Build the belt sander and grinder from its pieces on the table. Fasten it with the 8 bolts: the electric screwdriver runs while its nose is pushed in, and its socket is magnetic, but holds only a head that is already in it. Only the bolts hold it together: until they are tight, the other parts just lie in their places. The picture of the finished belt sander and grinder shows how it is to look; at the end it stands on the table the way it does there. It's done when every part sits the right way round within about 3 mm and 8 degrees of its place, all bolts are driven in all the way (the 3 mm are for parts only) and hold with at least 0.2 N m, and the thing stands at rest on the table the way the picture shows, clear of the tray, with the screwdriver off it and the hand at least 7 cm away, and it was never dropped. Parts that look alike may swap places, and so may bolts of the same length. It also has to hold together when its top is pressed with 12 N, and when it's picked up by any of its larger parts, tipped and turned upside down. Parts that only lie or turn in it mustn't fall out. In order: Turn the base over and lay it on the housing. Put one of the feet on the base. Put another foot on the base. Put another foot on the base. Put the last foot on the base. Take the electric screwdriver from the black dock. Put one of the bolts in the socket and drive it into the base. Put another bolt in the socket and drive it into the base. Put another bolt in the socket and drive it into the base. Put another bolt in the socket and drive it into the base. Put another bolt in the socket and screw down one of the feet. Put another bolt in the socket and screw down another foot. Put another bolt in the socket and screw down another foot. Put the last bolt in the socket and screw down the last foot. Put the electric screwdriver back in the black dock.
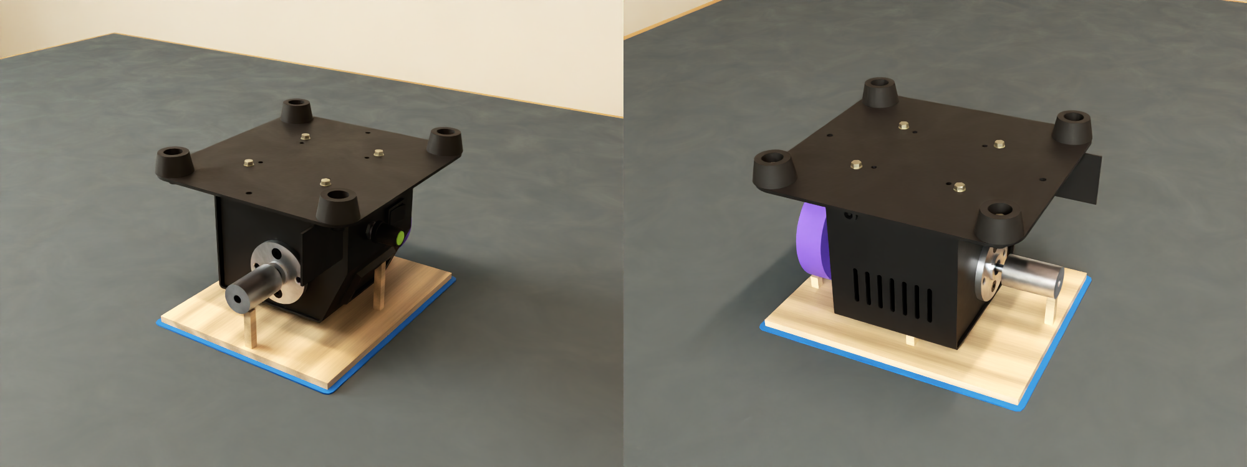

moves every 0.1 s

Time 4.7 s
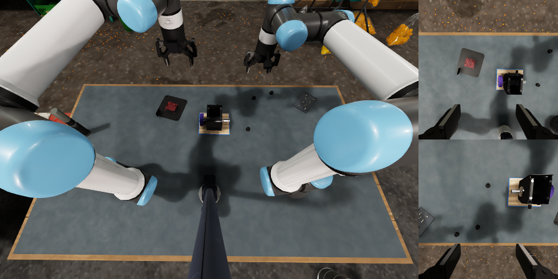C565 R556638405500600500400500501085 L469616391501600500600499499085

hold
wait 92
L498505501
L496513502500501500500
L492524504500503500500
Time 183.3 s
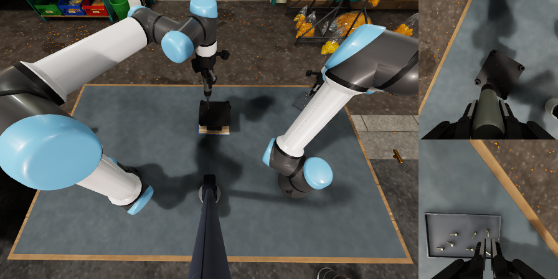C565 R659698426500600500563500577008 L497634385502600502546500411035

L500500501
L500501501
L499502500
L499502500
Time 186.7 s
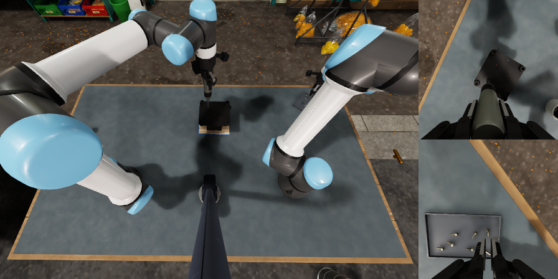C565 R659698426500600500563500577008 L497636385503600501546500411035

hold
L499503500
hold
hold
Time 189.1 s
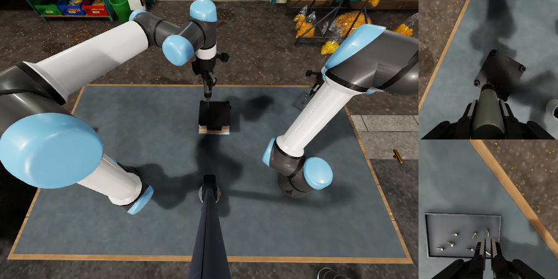C565 R659698426500600500563500577008 L497637385503600501546500411035

L499503500
hold
hold
hold
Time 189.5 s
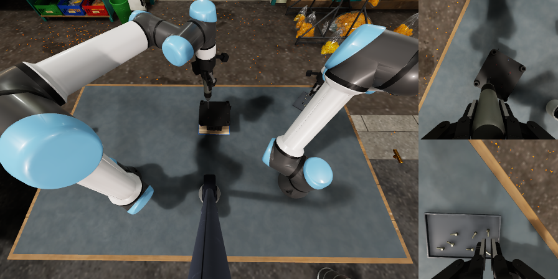C565 R659698426500600500563500577008 L497637385503600501546500411035

L500504501
hold
L499503500
hold
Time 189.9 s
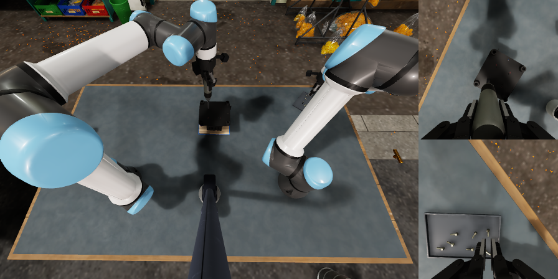C565 R659698426500600500563500577008 L497637385503600501546500411035

hold
hold
L500503501
hold
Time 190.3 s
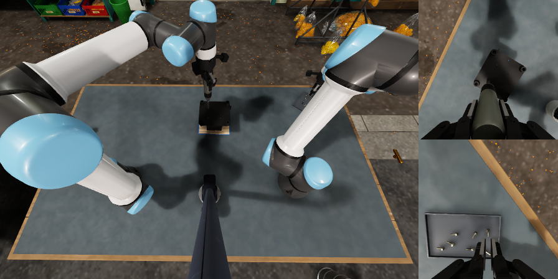C565 R659698426500600500563500577008 L497637385503600501547500411035

hold
L499503500
hold
hold
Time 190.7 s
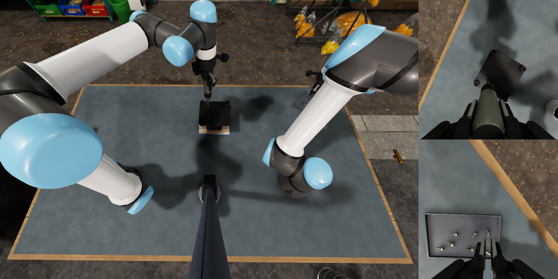C565 R659698426500600500563500577008 L497637385503600501546500411035

hold
hold
hold
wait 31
R500502500
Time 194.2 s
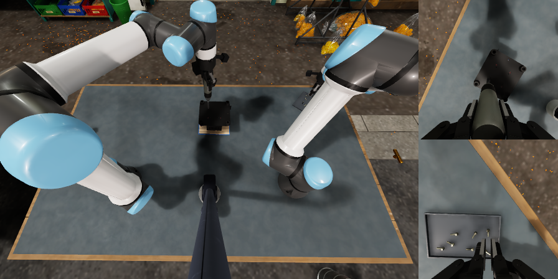C565 R659698426500600500563500577008 L497637385503600501546500411035

R500504500500499500500
R500505500
R499505500500499500500
R499506500500499500500
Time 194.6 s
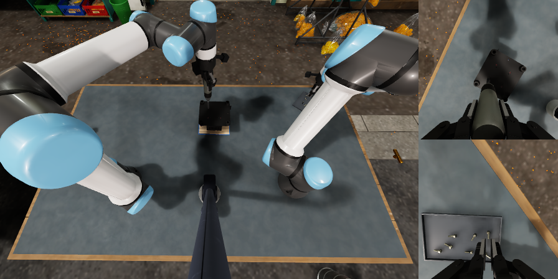C565 R658701426500600500562500578008 L497637385503600501546500411035

R499506500500499500500
R499505500500499500500
R499504500
R500504500
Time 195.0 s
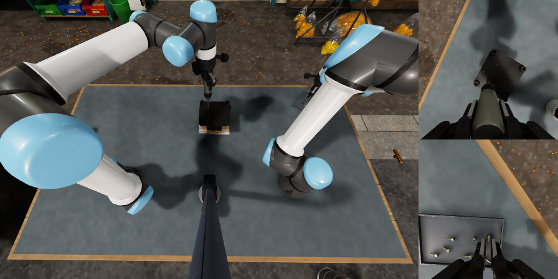C565 R658702426500600500561500579008 L497637385503600501546500411035

hold
R500502500
hold
R500502500
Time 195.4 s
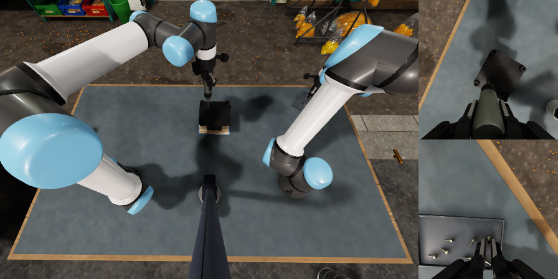C565 R658703426500600500561500579008 L497637385503600501546500411035

R500502500
hold
R500501500
hold
R500500500 L500499500500500500500
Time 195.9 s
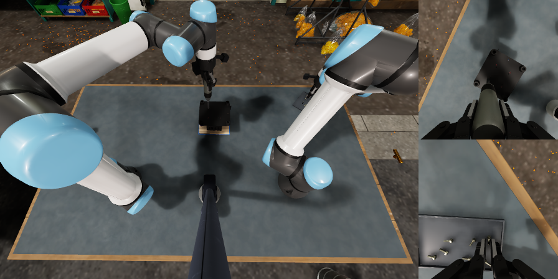C565 R658704426500600500561500579008 L497637385503600501546500411035

hold
hold
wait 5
R501499500
R502498500
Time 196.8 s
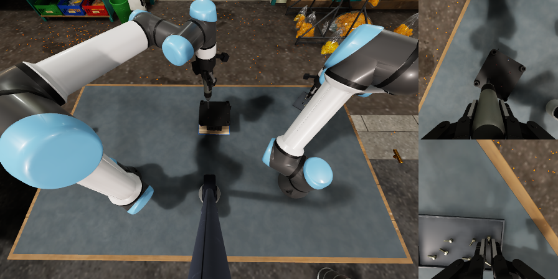C565 R658704426500600500561500579008 L497637385503600501546500411035

R502498499
hold
R500501500
R500502501
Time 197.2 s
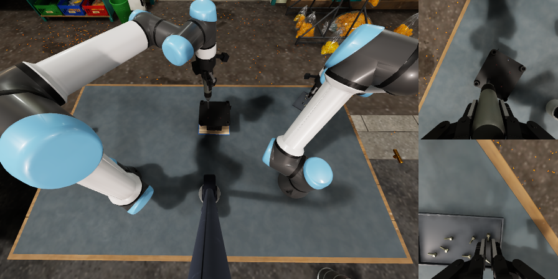C565 R659703426500600500562500579008 L497637385503600501546500411035

R500502500
R500502499
hold
R500500500 L500499500
hold
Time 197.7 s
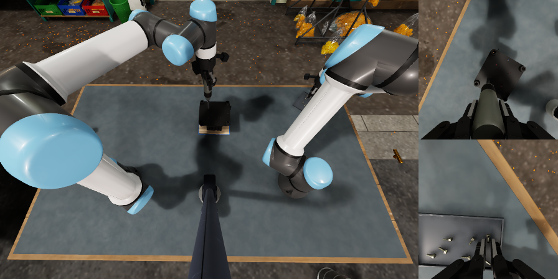C565 R659704426500600500562500579008 L497637385503600501546500411035

hold
hold
hold
hold
hold
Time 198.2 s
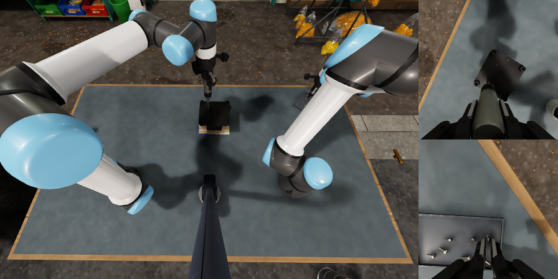C565 R659704426500600500562500579008 L497637385503600501546500411035

R500500500500500500492
L500497500
L500494500
L499491500
